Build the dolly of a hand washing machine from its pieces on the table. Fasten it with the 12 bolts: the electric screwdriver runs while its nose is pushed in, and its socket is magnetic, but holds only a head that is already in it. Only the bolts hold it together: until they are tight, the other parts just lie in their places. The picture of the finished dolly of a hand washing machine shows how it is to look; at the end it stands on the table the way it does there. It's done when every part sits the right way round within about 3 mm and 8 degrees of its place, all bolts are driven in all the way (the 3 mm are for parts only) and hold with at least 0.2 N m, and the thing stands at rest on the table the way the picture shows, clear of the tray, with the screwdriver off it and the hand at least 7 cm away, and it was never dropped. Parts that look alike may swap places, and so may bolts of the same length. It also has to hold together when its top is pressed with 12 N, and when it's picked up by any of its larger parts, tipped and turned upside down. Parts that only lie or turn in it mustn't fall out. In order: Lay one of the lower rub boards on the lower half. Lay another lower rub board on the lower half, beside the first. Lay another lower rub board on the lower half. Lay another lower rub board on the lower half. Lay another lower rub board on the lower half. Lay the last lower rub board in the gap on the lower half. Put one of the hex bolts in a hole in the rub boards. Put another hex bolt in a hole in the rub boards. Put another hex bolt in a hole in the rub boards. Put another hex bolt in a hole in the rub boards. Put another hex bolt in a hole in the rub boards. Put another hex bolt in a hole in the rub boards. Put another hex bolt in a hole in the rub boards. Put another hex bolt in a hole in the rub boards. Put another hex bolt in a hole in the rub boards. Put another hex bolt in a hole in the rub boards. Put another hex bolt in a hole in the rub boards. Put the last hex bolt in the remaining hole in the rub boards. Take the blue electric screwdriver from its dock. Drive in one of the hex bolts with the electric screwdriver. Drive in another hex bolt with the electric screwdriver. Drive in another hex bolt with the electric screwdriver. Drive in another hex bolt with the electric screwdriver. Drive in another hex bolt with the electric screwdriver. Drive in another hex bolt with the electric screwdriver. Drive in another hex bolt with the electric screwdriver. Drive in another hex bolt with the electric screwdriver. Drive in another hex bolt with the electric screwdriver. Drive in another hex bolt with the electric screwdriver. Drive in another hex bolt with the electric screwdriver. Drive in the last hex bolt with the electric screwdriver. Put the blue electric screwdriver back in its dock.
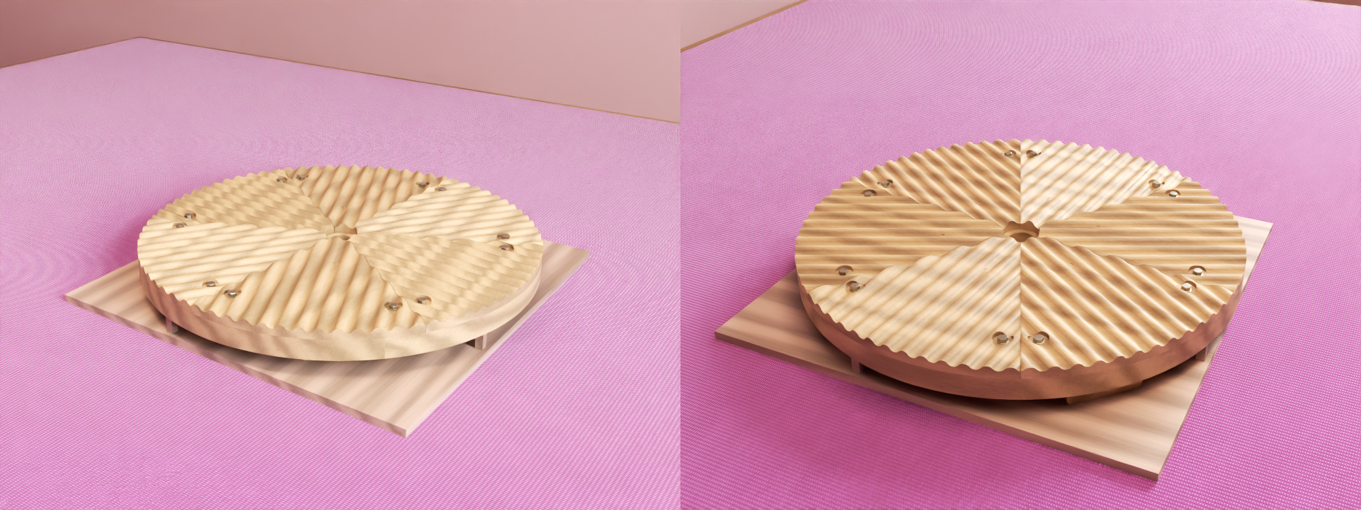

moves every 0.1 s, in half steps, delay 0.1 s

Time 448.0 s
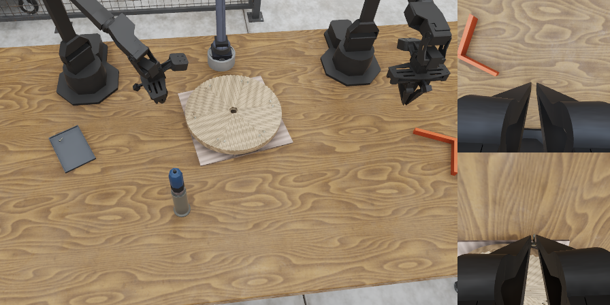C557 R458727444524596514471494595006 L626702421496599484401495490006

R634484573511492457500
R621498577513494460500
R607508574512496464500
R584512559510498471500
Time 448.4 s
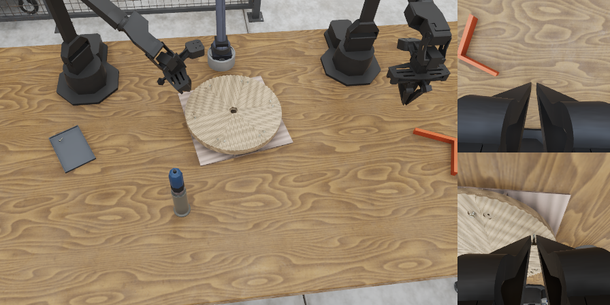C557 R479727458545586523464494593006 L626702421496599484401495490006

R558512543508500481500
R534508524504502489500
hold
hold
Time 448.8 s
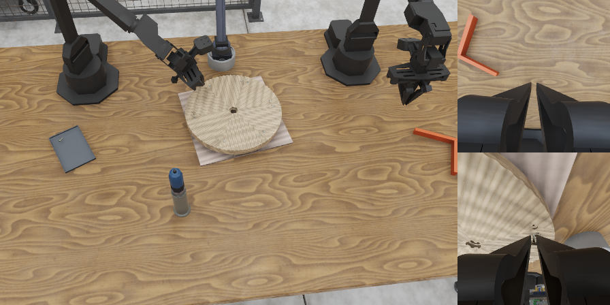C557 R486730464551582526463494593006 L626702421496599484401495490006

hold
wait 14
R502500498
R502506498
R503514497498500498500
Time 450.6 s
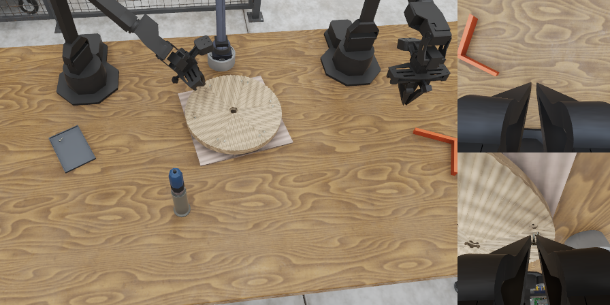C557 R486730464552582526463494593006 L626702421496599484401495490006

R503516497
R503514497
R503510497
R505506497
